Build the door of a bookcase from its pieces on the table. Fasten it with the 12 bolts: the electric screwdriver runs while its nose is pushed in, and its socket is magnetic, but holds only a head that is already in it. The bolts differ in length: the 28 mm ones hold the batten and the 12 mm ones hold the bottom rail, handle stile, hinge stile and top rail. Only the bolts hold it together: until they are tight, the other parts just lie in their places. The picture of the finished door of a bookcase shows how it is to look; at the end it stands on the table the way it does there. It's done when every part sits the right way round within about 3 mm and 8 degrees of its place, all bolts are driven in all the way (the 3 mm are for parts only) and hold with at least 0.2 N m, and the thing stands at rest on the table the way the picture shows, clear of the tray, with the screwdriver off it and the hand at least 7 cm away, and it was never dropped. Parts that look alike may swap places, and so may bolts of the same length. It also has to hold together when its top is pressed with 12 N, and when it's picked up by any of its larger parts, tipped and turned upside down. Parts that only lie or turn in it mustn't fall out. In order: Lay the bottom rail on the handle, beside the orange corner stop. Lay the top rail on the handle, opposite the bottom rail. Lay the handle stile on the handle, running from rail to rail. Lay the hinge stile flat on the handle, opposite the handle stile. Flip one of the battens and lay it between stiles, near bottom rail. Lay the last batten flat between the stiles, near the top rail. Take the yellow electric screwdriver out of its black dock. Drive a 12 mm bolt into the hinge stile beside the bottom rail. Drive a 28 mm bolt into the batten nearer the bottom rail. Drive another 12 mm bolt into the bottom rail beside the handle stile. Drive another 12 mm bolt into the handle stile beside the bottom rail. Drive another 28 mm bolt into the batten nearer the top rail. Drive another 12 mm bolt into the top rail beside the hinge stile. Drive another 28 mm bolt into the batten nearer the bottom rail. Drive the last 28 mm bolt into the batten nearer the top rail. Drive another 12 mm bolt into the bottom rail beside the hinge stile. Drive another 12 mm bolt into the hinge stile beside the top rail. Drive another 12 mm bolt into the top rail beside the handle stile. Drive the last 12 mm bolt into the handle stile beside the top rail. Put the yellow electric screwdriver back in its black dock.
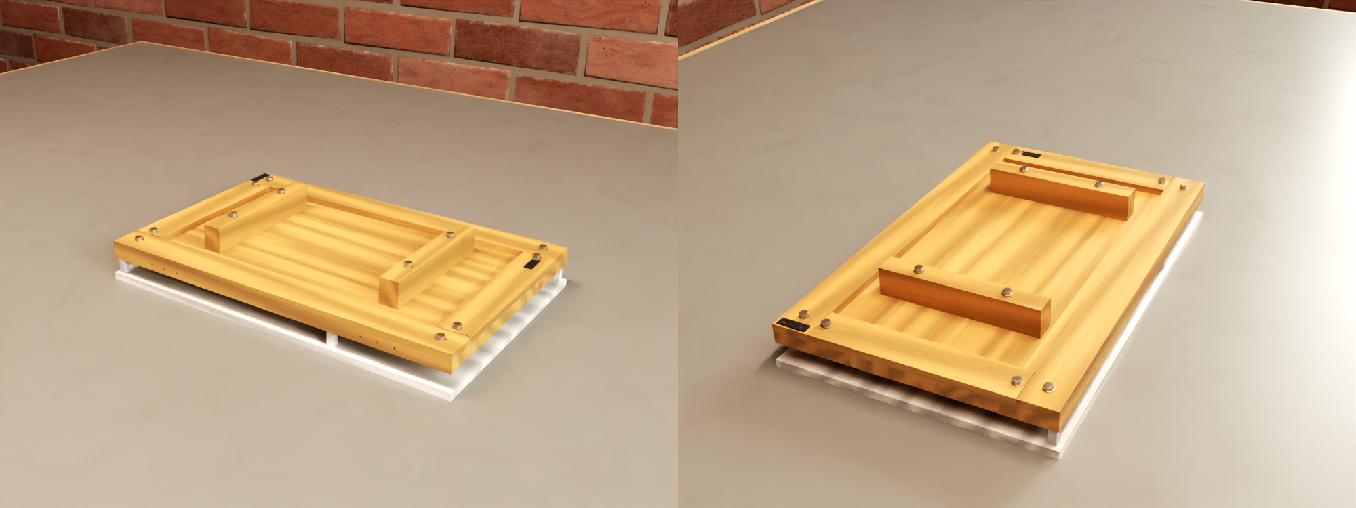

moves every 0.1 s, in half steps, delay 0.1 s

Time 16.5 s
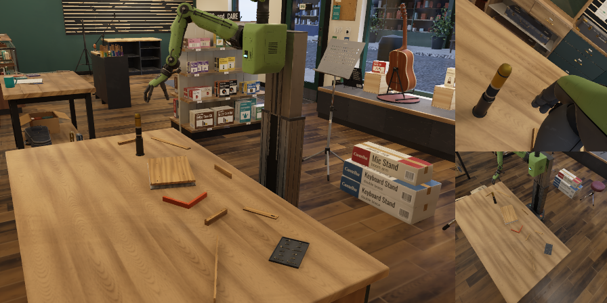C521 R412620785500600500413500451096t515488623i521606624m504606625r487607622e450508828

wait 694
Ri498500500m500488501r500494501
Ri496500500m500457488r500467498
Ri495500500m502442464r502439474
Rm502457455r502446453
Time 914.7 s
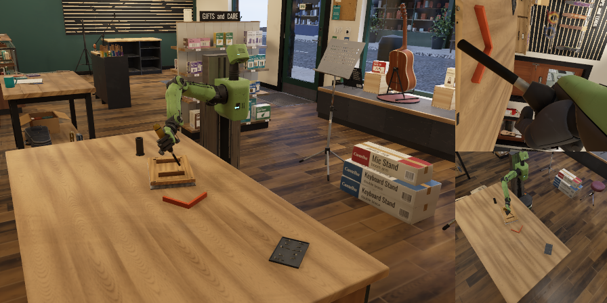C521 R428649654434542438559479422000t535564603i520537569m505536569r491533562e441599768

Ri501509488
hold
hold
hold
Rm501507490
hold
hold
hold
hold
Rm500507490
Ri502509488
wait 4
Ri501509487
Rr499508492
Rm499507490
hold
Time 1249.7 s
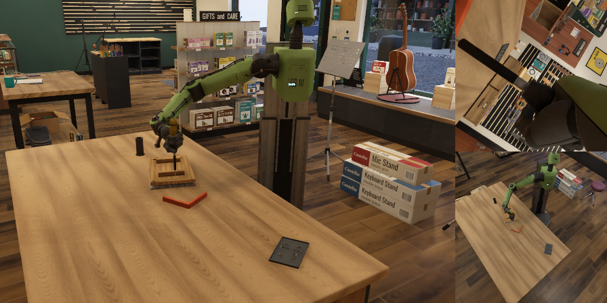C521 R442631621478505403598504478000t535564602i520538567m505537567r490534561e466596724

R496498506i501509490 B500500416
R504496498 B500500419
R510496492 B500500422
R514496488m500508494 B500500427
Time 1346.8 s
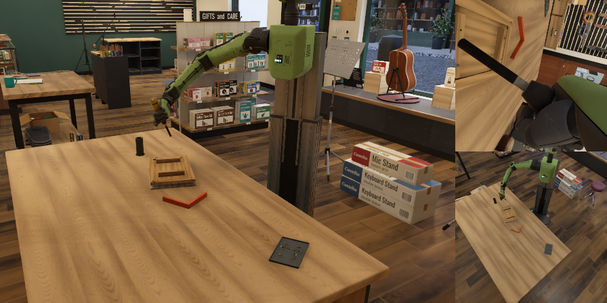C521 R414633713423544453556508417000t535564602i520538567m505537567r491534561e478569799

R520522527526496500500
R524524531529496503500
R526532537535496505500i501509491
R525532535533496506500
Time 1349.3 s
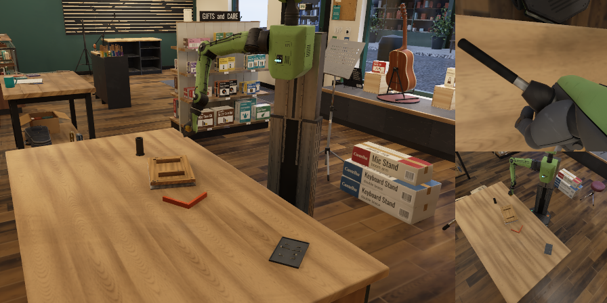C521 R443663761414551490551580468000t535564602i520538567m505537567r491534561e481556808

R500494485499496498500 B500500518
R500490474497492499500 B500500529
R501486465497490499500m500508494 B500500539
R502484462497490499500 B500500547
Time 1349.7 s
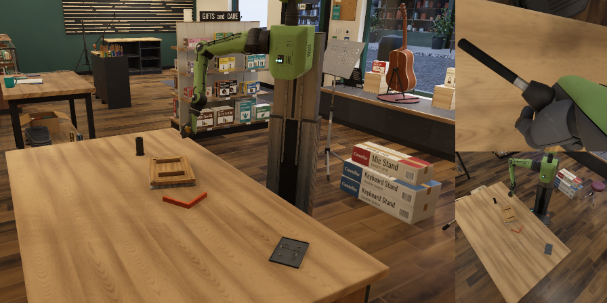C521 R443661749416550481554579472000t535564602i520538567m505537567r491534561e477556802

R503484466497492499500r499507493 B500500555
R503484471499492498500 B500500562
R506486472499492498500 B500500568
R506486474499492498500 B500500574
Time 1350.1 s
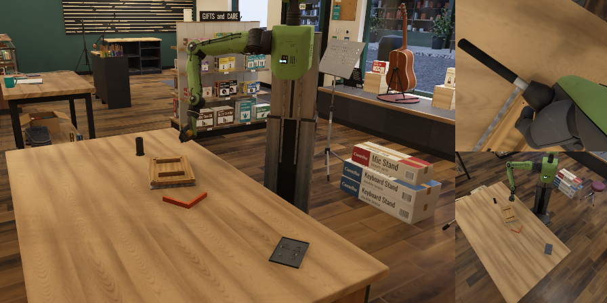C521 R445658719423550462559579484000t535564602i520538567m506537567r490534561e467553781

R507488475499494498500 B500500578
R507490480501494497500 B500500582
R509492485501494497500 B500500584
R508494488 B500500585
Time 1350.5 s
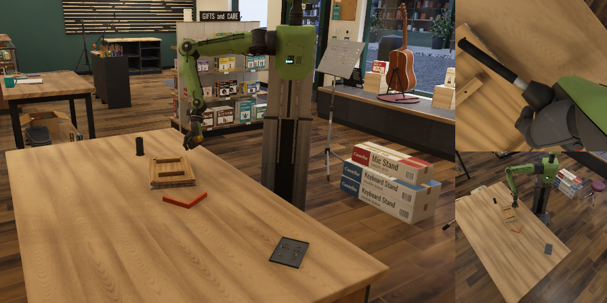C521 R457656683437551442562578501000t535564602i520538567m506537567r490534561e460550748

R506494493 B500500585
B500500584
R501500502 B500500582
R498502505r500508494 B500500578
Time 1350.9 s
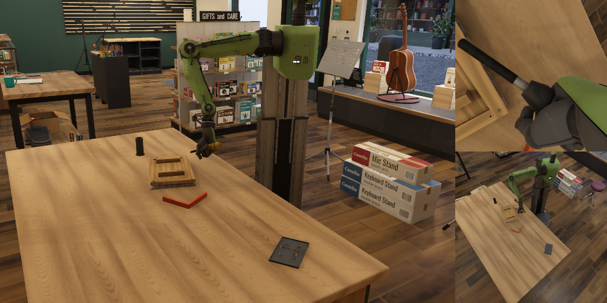C521 R477655652453551428560578517000t535564602i520538567m506537567r490534560e463549715

R495504509500502500500 B500500573
R492506512500504500500 B500500567
R488508513500506500500 B500500560
R485510515500506500500 B500500553
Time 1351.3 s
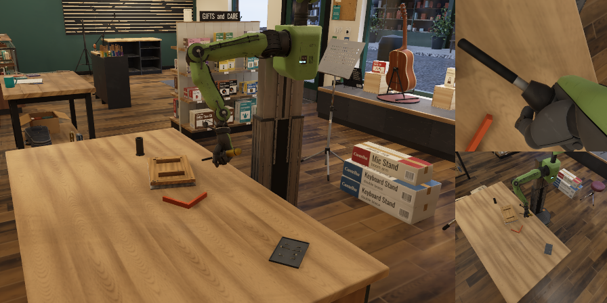C521 R497656633467551420556578527000t535564602i520538567m506537567r491534561e472550691

R481512517500506500500 B500500545
R479514517501508502500 B500500536
R477514518501510502500 B500500526
R475514519501510502500 B500500516
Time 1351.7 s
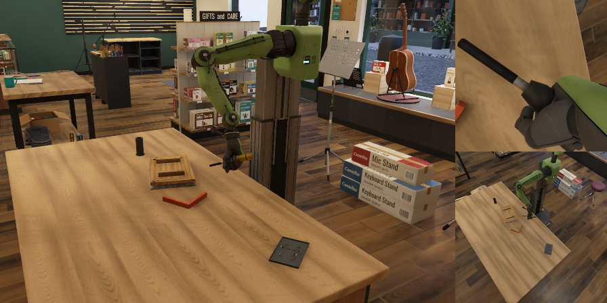C521 R507659625472550418553579531000t535564602i520538567m506537567r491534561e479553681

R472512520503510501500 B500500507
R472512520503510501500 B504500501
R478510515503508501500 B510500499
R489506509 B517500499
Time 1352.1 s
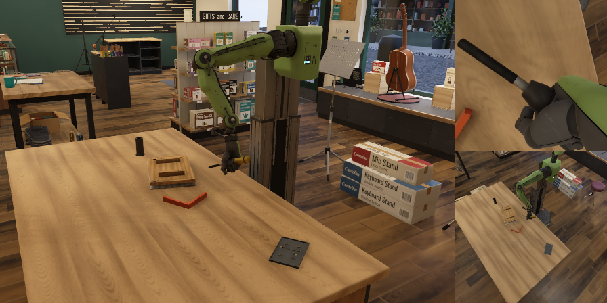C521 R504662627467551420553580529000t535564602i520538567m506537567r491534561e480556682

R496502502 B524500500
B532500500
B539500500
B545500500
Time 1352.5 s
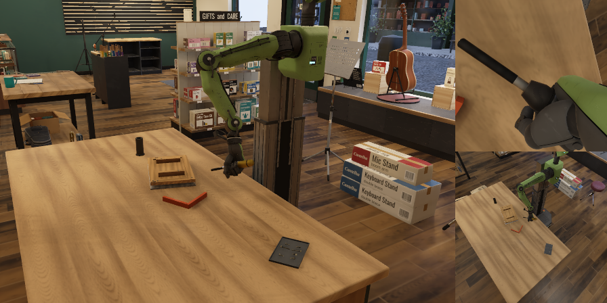C521 R508663618467551421553580529000t535564602i520538567m506537567r491534561e484556675

Rr499507494 B550500500
B555500500
Ri500508490 B560500500
B565500500
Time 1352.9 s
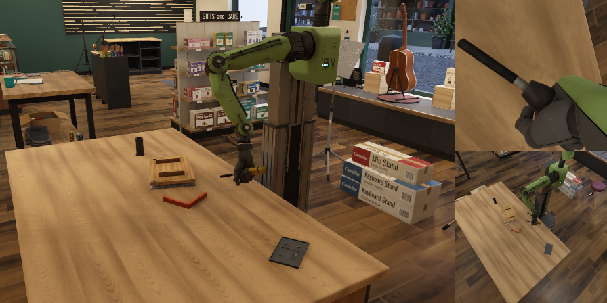C521 R518663599467551421553580529000t535564602i520538567m506537567r490534561e494556658

B569500500
B571500500
B573500500
B575500500
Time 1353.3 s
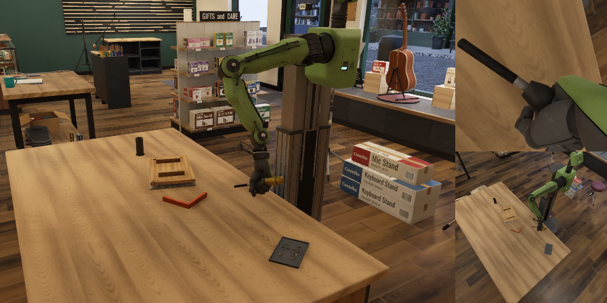C521 R533663574466551421553580529000t535564602i520538567m506537567r490534561e508556633

B576500500
B576500500
B575500500
B573500500
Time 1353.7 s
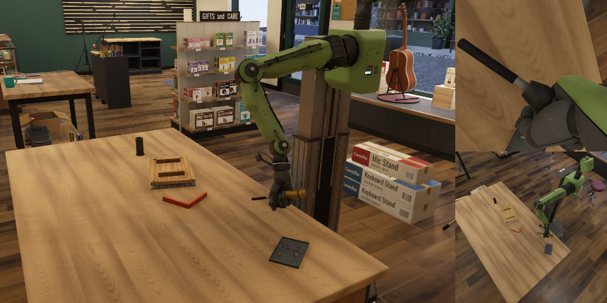C521 R548663547466551421553580529000t535564602i520538567m506537567r490534561e524556606

Ri501509490 B572500499
B569500499
B565500500
B560500500
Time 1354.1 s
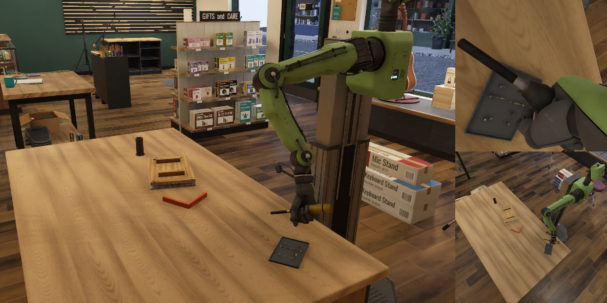C521 R562663521466551421553580529000t535564602i520538567m506537567r490534561e538556579

B556500500
B551500500
B545500500
B539500500
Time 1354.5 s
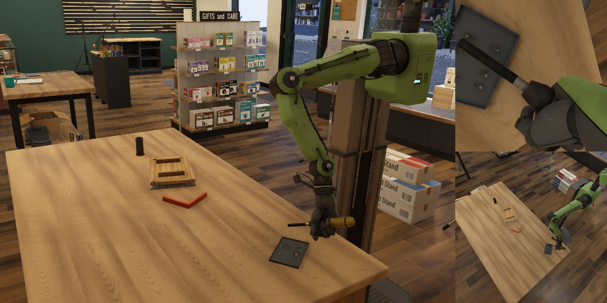C521 R574663501466551421553580529000t535564602i520538567m506537567r490534561e550556559

B533500500
Rm499508493 B526500500
B518500500
Ri502509491 B511500500
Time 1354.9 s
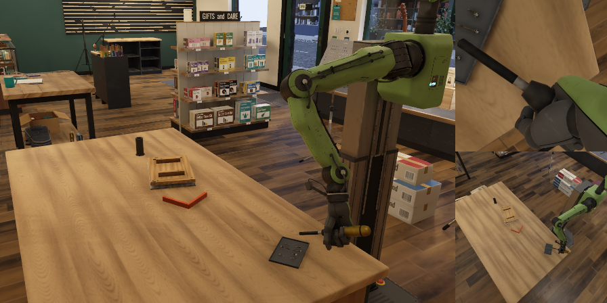C521 R580663490466551421553580529000t535564602i520538567m505537567r490534561e557556546

hold
hold
Rm500508494
hold
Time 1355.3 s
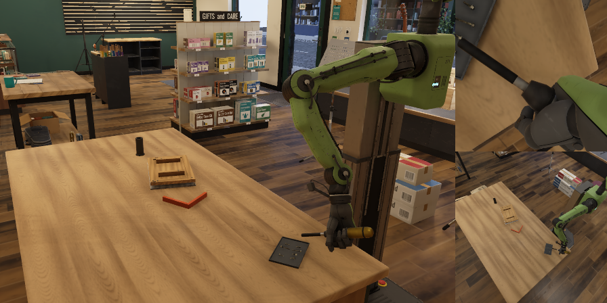C521 R581663489466551421553580529000t535564602i521538567m505537567r490534561e558556544

hold
hold
Ri501508491
Rm500508494r500508494
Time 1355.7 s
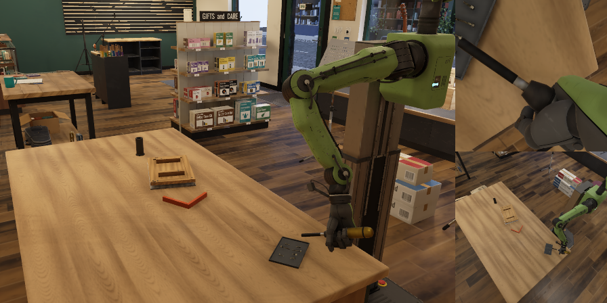C521 R581663488466551421553580529000t535564602i521538567m505537567r490534561e558556544

hold
Ri500508490
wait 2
R501496497500500500500
R508486488496500506500
R511484480492500507500
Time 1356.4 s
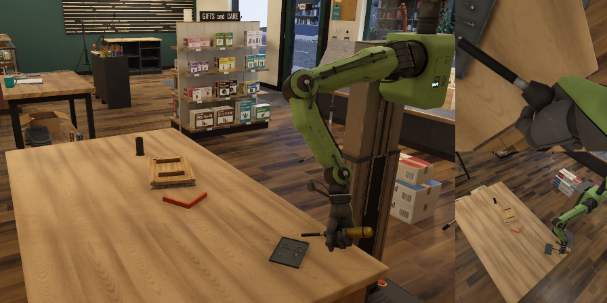C521 R581663488466551421553580528000t535564602i520538567m505537567r491535561e558556544

R508502488492496501500r499507494
R501526497493494492500
R494544507492492486500
R493550514493494483500
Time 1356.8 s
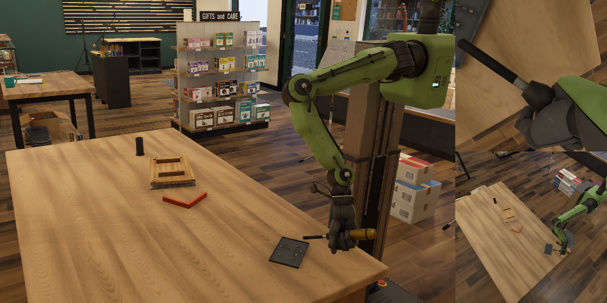C521 R582663485467546417552582525000t535564602i520538567m505537567r491534561e558562550

R498544520496494484500m501508494
R505532522497496488500
R504516516
R502502506501498497500
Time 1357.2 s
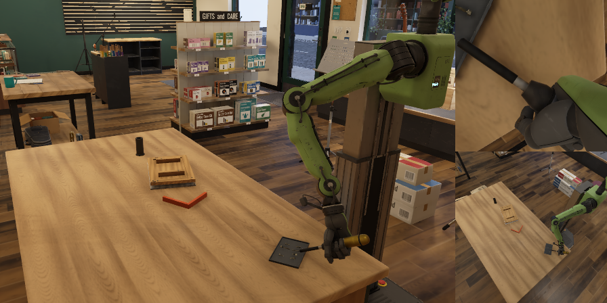C521 R581672489475545414559578523000t535564602i520538567m506537567r490534561e560573562

hold
Rm500508494
hold
hold
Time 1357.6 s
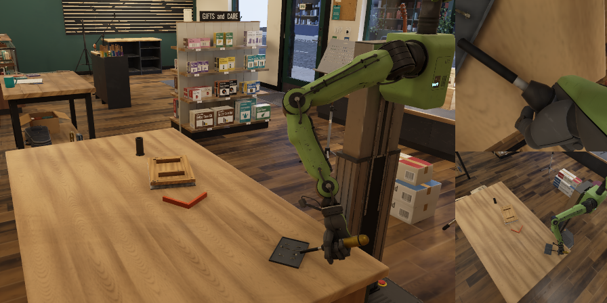C521 R582673489476545414559577524000t535564602i520538567m506537567r490534561e561574562

Ri501509491m499508494
hold
R501498502
hold
Rr499507493
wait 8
Rm500508493r500508494
Ri502508490
hold
hold
hold
hold
Ri501508491
hold
hold
Ri500508491m500508494
hold
hold
hold
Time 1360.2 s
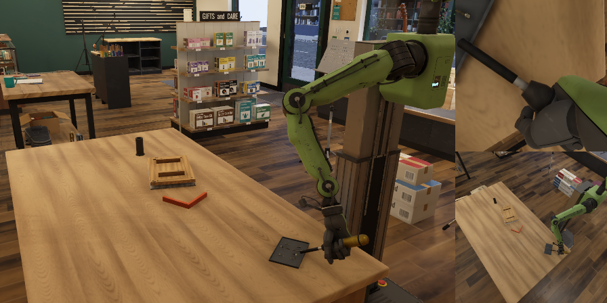C521 R582673489476545414559577524000t535564602i520538567m505537567r491535561e561574562

hold
hold
hold
hold
Rr499508494
hold
hold
hold
hold
hold
hold
hold
hold
hold
hold
hold
hold
hold
Rr499507493
hold
hold
Ri501508491
hold
hold
hold
hold
hold
hold
hold
Rr500508494
hold
hold
hold
hold
hold
hold
hold
Rr499508494
Rm500508495
hold
hold
hold
Rm500508494
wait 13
Rm500508493
Ri501508490
hold
hold
hold
hold
hold
Rr499507493
hold
Rm500508494
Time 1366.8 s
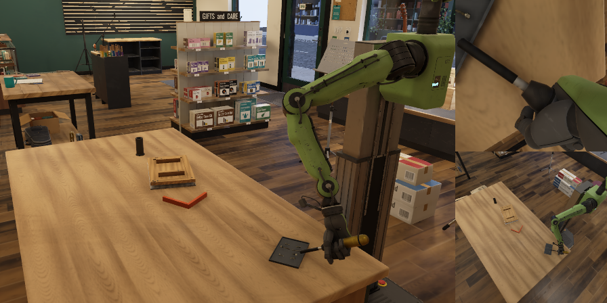C521 R582673489476545414559577524000t535564602i520538567m506537567r490534560e561574562

hold
hold
hold
hold
hold
Rr500508494
hold
Ri501509491
hold
hold
hold
hold
hold
hold
Rr499508494
hold
hold
hold
hold
Rm499508494
hold
hold
hold
Rm500508494
hold
hold
Ri500508490
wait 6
Rm501508494
Ri501508491
hold
hold
hold
hold
hold
Rm499508494r499507493
hold
hold
hold
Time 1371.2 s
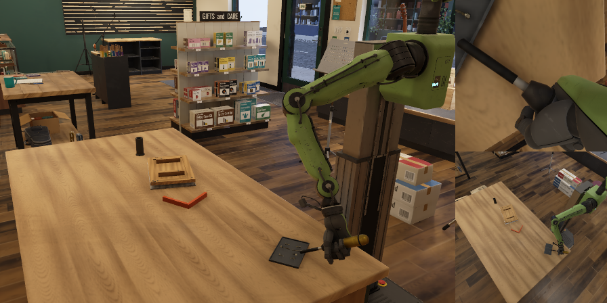C521 R582673489476545414559577524000t535564602i520538567m505537567r490534560e561574562

hold
hold
Ri501508490
hold
hold
hold
Rr500508494
hold
Rm501508494
hold
hold
hold
hold
hold
Rm499508493
Ri501509491
hold
hold
Rm500508494
hold
hold
hold
hold
hold
hold
hold
hold
hold
Rr499507493
hold
hold
hold
hold
hold
Rr499508494
hold
hold
Ri501508490
hold
hold
hold
hold
hold
hold
hold
hold
hold
hold
Rr500508494
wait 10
Ri501509491
hold
hold
Rr499507493
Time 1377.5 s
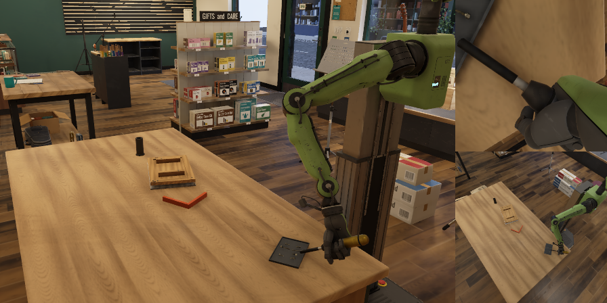C521 R582673489476545414559577524000t535564602i520538567m505537567r491534560e561574562

hold
hold
Rm501508494
hold
hold
Rm500508494
hold
hold
hold
Rm499508494r499508494
hold
hold
hold
Ri501508490
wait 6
Rr500508493
hold
hold
hold
R501490502m500508494e500490500
R501478502e500478500
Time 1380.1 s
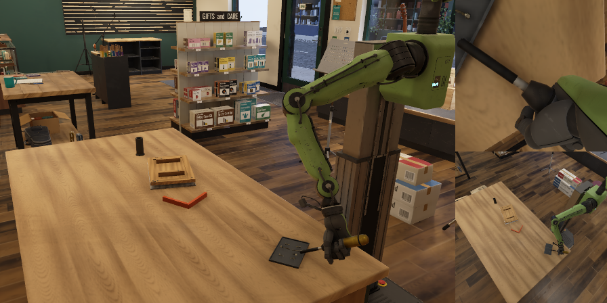C521 R582673489476545414559577524000t535564602i520538567m505537567r491534560e561574562

R501470502e500470500
R499476503
Rr499508494
hold
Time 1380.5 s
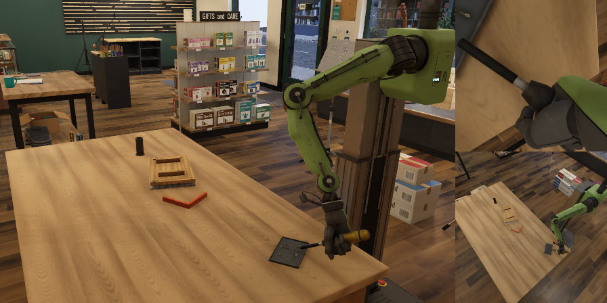C521 R582669489476545414559577524000t535564602i520538567m505537567r491534560e560569562

R501498502
hold
Ri500509491
hold
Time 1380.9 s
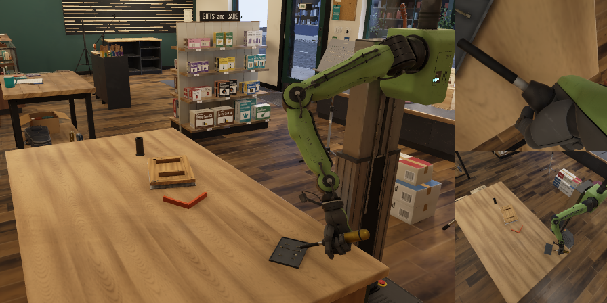C521 R582669489476545414559577524000t535564602i520538567m505537567r490535561e560569562

hold
R499500503
R493508503497502499500
R489514505497504499500m501508494
